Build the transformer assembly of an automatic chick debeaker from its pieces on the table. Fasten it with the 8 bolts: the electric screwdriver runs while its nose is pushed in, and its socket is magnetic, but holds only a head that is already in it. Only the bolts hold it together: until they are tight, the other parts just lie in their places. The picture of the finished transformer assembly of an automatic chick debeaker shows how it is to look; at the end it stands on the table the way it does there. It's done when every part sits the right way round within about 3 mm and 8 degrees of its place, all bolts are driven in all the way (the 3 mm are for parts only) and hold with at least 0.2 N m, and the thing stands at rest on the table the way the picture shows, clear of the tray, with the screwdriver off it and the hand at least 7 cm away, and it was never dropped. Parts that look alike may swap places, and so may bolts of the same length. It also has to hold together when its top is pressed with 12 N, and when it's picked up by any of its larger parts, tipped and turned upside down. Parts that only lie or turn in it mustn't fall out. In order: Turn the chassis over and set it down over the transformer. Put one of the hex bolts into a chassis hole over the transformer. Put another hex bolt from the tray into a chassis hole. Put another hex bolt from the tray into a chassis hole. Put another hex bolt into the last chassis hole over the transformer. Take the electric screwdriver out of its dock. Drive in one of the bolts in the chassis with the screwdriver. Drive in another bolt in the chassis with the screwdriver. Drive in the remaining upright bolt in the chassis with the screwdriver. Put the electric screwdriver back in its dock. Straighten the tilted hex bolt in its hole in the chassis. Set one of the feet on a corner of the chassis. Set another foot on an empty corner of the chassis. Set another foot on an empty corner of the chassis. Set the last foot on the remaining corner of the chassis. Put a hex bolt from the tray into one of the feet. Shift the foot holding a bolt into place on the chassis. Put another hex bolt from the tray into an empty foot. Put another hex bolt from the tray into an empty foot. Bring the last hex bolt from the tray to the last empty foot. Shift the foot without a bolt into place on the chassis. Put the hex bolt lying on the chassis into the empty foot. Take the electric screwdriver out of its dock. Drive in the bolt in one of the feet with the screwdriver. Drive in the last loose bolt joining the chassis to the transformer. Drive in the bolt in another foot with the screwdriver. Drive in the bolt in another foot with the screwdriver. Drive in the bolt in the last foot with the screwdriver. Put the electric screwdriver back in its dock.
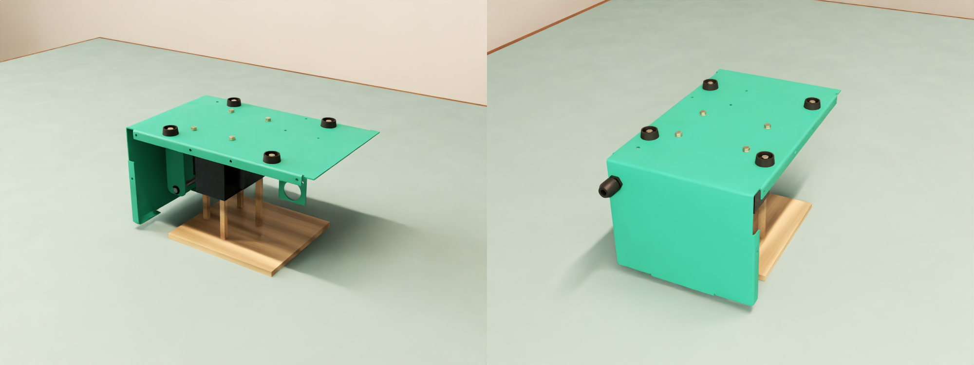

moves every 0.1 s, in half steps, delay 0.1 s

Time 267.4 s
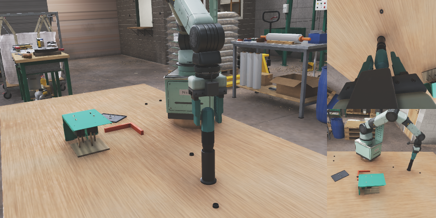C517 R528575456500600501402500479052e510475523

R500524500
R500516500500500500460
R500506500500500500460
R500500500500500500460
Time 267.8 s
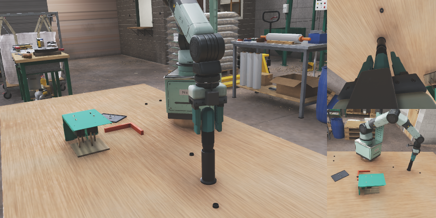C517 R529580456500600500402500479052e510478522

hold
R500500500500500500462
R500500500
hold
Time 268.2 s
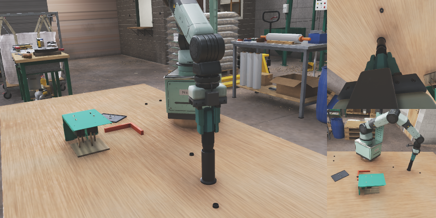C517 R529580456500600500402500479034e510478522

hold
hold
hold
hold
Re514494500
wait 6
